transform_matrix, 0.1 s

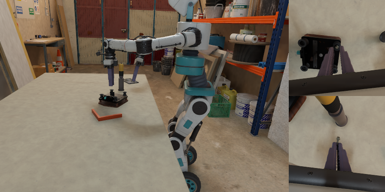R 443 -12 76, 17 34 -93, 32 -91 -27, 4. L 543 234 103, -3 -1 -100, -2 -100 1, 17. Base. Camera 131 1553 491, 13 -94 -32, -99 -15 4
right matrix: 0.933 0.316 0.172 0.443 0.246 -0.909 0.336 -0.012 0.263 -0.272 -0.926 0.076; gripper: 0.004
left matrix: 0.999 -0.021 -0.030 0.543 -0.021 -1.000 -0.008 0.234 -0.030 0.008 -1.000 0.103; gripper: 0.017
base: 0.000 0.000 0.000

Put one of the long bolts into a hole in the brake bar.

right matrix: 0.797 0.558 0.231 0.427 0.448 -0.802 0.395 0.021 0.406 -0.211 -0.889 0.081; gripper: 0.000
left matrix: 0.996 -0.065 -0.057 0.534 -0.069 -0.996 -0.058 0.225 -0.053 0.061 -0.997 0.123; gripper: 0.022
